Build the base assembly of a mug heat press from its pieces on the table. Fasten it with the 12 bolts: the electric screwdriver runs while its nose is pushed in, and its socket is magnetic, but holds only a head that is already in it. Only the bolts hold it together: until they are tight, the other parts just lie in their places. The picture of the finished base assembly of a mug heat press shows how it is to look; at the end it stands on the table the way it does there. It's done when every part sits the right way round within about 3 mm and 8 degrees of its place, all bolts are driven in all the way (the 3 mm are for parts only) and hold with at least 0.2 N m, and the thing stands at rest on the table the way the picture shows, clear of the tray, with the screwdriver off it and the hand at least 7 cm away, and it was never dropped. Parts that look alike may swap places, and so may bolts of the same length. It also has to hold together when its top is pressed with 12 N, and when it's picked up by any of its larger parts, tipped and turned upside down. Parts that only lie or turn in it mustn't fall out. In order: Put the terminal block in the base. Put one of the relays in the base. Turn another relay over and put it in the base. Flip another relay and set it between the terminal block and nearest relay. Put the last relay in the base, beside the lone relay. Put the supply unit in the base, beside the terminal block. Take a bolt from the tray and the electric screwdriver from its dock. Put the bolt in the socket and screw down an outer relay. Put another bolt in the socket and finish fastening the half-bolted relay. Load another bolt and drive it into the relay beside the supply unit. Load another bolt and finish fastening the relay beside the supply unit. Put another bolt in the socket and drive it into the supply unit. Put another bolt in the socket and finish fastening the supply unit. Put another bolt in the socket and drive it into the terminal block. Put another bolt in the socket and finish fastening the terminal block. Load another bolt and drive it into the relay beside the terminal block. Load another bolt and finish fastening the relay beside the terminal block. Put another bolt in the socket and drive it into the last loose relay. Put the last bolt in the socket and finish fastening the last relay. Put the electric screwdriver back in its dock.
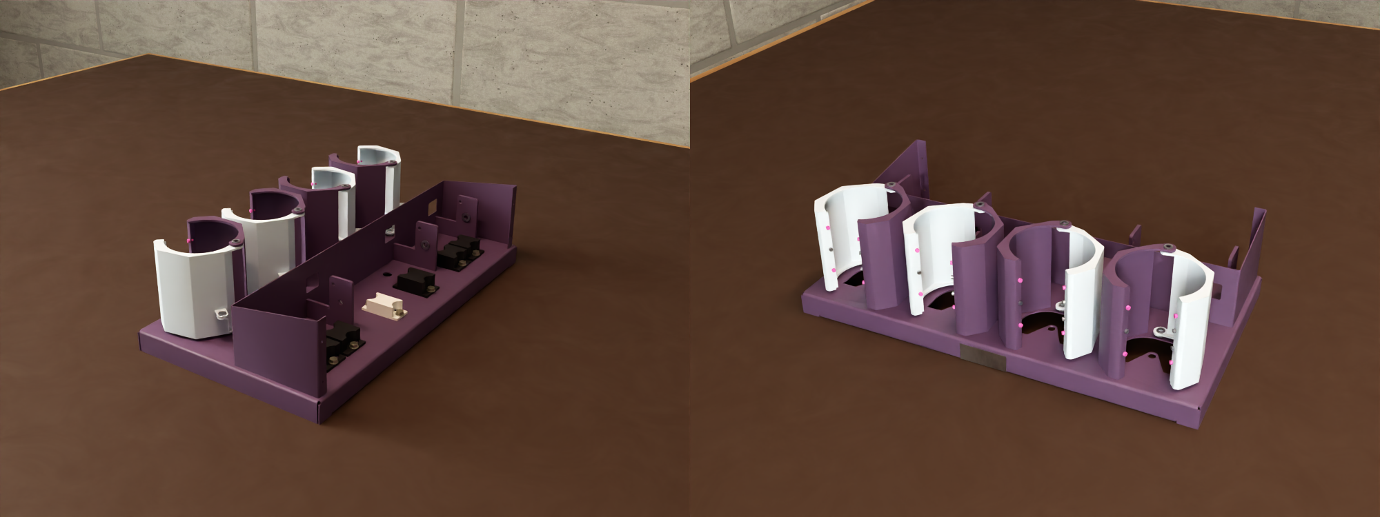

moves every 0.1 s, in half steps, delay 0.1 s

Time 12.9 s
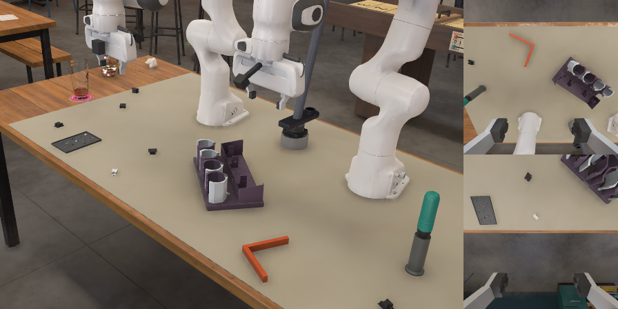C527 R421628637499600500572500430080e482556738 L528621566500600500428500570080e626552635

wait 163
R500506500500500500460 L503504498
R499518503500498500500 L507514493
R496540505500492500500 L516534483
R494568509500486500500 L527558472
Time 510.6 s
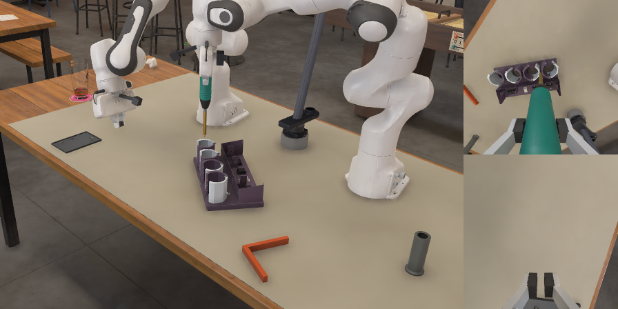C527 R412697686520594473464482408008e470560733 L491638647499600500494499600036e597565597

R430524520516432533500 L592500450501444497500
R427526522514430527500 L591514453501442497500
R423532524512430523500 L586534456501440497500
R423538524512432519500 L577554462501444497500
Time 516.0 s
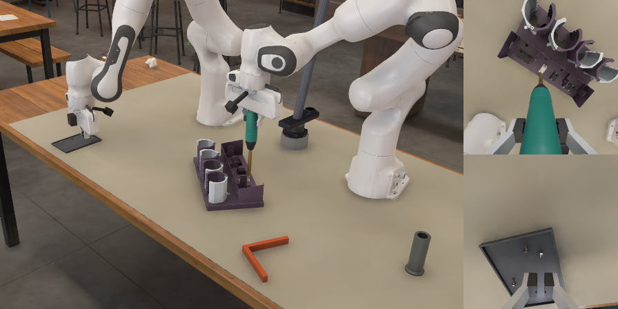C527 R381712696500600500555500417008e453575719 L524663629500600501429499570036e627565589

R510518508500516500500 L502504499
R506516506500508500500 L499502498
R501510502500504500500 L497502499
R500506500 L497504499
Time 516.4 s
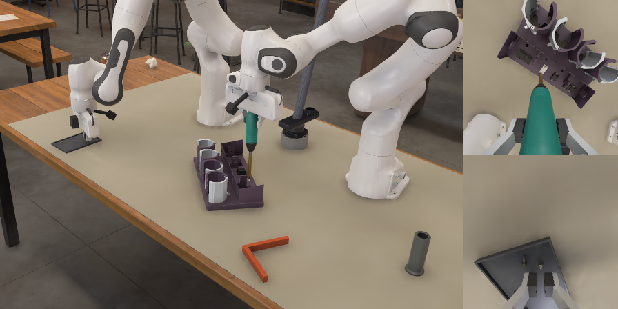C527 R382715697500600500547500412008e453576718 L525664629500600501429499570036e626565589

R500504500 L500506500
R501506502 L500504500
R500506500 L500502500
R500506500
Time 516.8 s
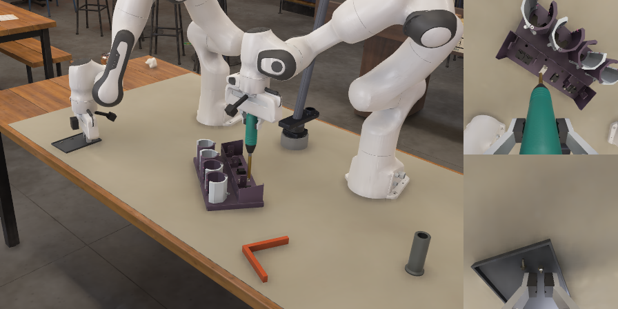C527 R382716697500600500546500411008e452577717 L524666629500600500429499570036e625564589

hold
hold
R498498501500500500492
hold
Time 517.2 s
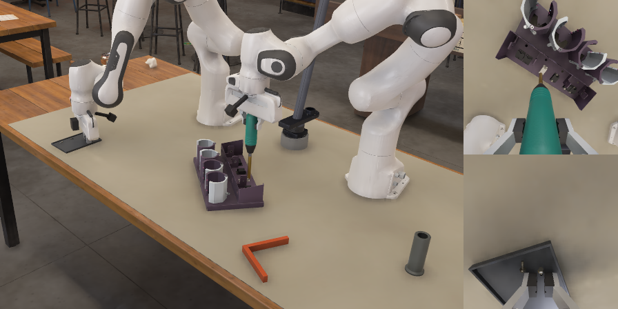C527 R382717697500600500546500411008e451578717 L524666629500600501429499570036e625564589

hold
hold
hold
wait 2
R501496497
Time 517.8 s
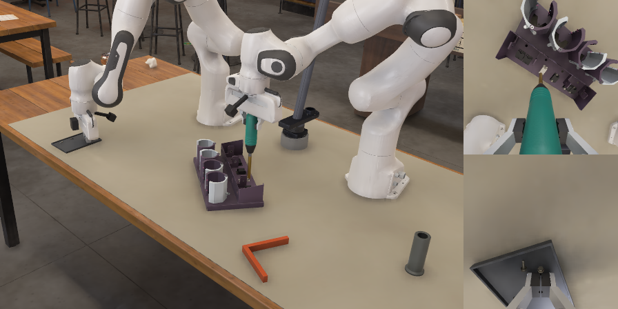C527 R382717697500600500546500411002e451577717 L524666629500600501429499570036e625564589

R501488497
R499484498
R500484500
R500490500
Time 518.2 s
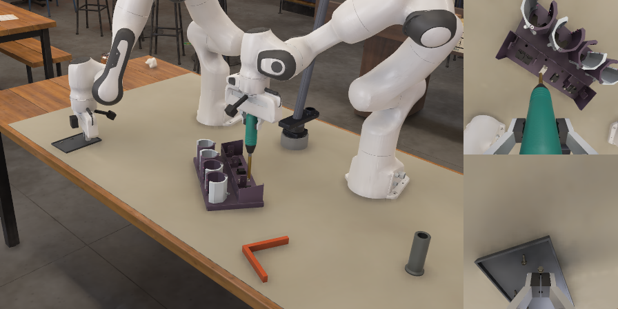C527 R382714697500600500546500411002e453576718 L524666629500600501429499570036e625564589

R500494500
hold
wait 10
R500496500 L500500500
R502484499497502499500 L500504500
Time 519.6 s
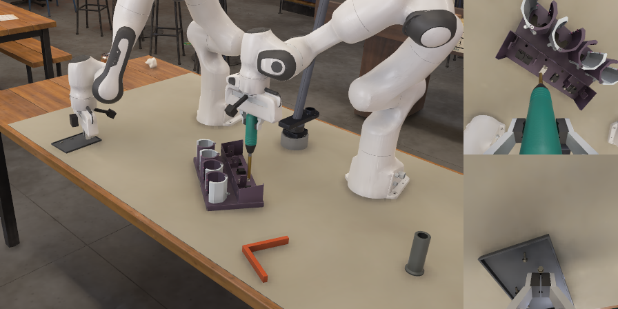C527 R382713697500600500546500411002e453575718 L524666629500600501429499570036e625564589

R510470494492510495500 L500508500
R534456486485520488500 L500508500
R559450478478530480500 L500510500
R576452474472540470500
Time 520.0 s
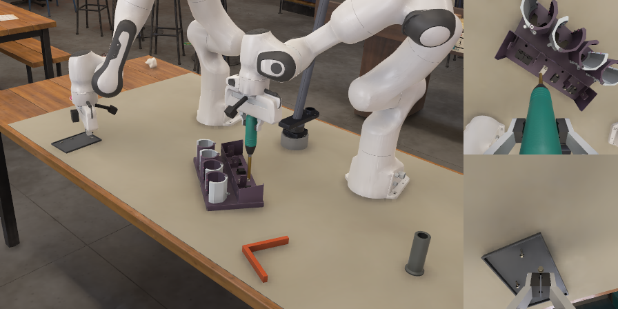C527 R385708695504600494539493408002e456571722 L524667629500600501429500570036e624564590

R584460472469548461500 L500508500
R584466469467550454500
R583474470469548451500
R578478470474546446500
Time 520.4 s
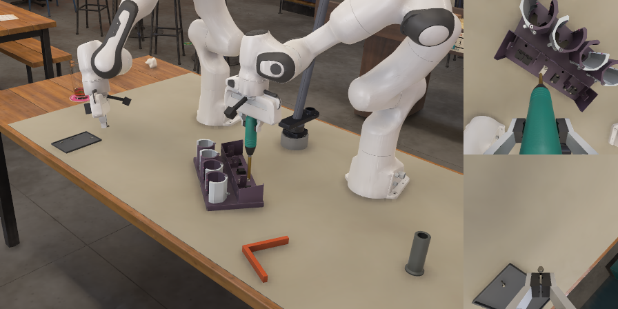C527 R404698689524591465497465406002e463562734 L524668629500600501429500570036e624564590

R578480470476544442500
R579478472477542439500
R580478474479538435500 L502506499
R580476474482534433500
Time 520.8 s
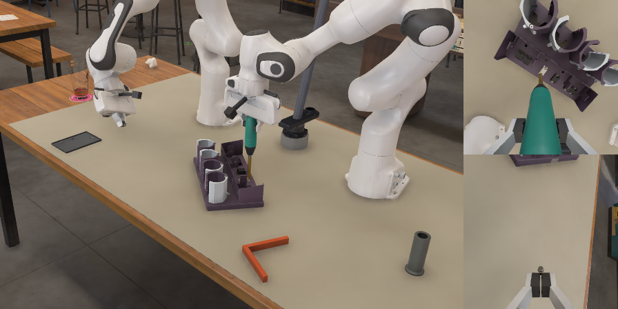C527 R419694683540572443457460419002e464561736 L524668629500600501429500570036e624564590

R584476472484528432500
R590476470484524432500 L503508501
R592478467486518436500
R589482466488512446500
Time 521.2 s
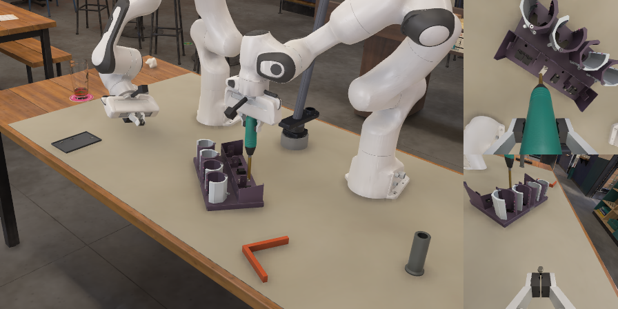C527 R437689677553542426426481436002e462562736 L524668629500600501429500570036e624564590

R582490461492508460500
R566502455
R550508455499500494500 L500506500
R532508464
